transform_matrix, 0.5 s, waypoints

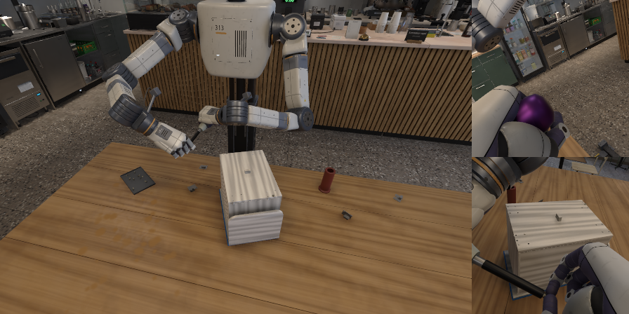R 514 -74 237, -42 12 -90, 27 96 0, 0, tips 18 41 106, 20 53 108, 7 45 63, -10 43 56, -22 42 51. L 327 -44 233, -42 -23 -88, 25 90 -36, 0, tips 37 -63 103, 20 -34 73, 5 -34 71, -9 -31 64, -21 -31 62. Base. Camera 1101 232 712, -77 -17 -62, -22 98 0
right matrix: -0.866 0.270 -0.421 0.514 0.243 0.963 0.118 -0.074 0.437 0.000 -0.899 0.237; gripper: 0.000; thumb: 0.018 0.041 0.106; index: 0.020 0.053 0.108; middle: 0.007 0.045 0.063; ring: -0.010 0.043 0.056; little: -0.022 0.042 0.051
left matrix: -0.872 0.248 -0.423 0.327 0.369 0.900 -0.232 -0.044 0.323 -0.358 -0.876 0.233; gripper: 0.000; thumb: 0.037 -0.063 0.103; index: 0.020 -0.034 0.073; middle: 0.005 -0.034 0.071; ring: -0.009 -0.031 0.064; little: -0.021 -0.031 0.062
base: 0.000 0.000 0.000

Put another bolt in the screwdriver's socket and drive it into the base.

right matrix: -0.866 0.268 -0.423 0.506 0.240 0.963 0.118 -0.073 0.439 0.000 -0.899 0.238; thumb: 0.020 0.053 0.098; index: 0.021 0.043 0.101; little: -0.022 0.041 0.051
left matrix: -0.870 0.251 -0.424 0.328 0.371 0.900 -0.229 -0.044 0.325 -0.356 -0.876 0.233; thumb: 0.034 -0.074 0.097; index: 0.022 -0.045 0.054; middle: 0.007 -0.043 0.055; ring: -0.011 -0.041 0.054; little: -0.021 -0.039 0.050
